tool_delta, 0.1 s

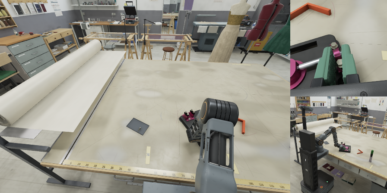R 471 679 405, 96 25 11, 13 -5 -99, 13. Base. Camera 1502, 0 64 77, 100 0 0

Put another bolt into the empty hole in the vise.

R499499500500500500494 B500500500
